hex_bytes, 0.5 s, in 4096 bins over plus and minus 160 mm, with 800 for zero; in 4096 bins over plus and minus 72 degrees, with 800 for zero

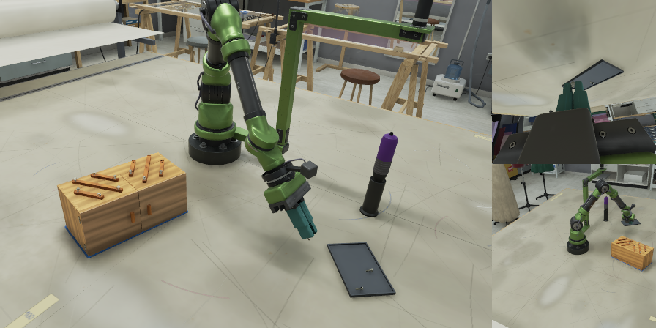R 166 517 614, 51 79 -35, 57 -1 82, 6. Camera 1348, 3 51 86, 100 -6 0

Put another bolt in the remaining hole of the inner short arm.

9635CB5BC9069B39D5FFF
